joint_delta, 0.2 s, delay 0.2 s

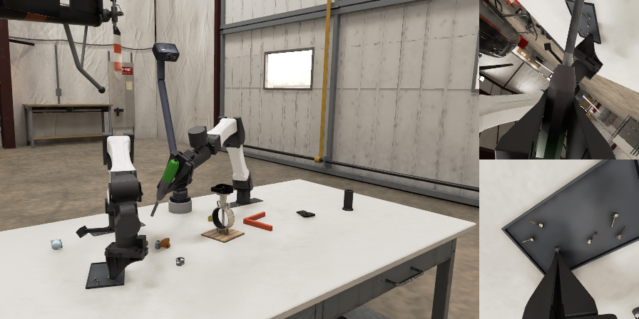R joints -18 40 75 65 89 -65, 449 -464 15, 1 1 -100, -73 68 0, 0. L joints 57 33 72 5 74 24, 344 -254 206, 26 -91 -33, 79 40 -47, 30. Camera 1438 -815 511, -77 61 -17, 62 79 2

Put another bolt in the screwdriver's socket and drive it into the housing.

L500500500500500500490
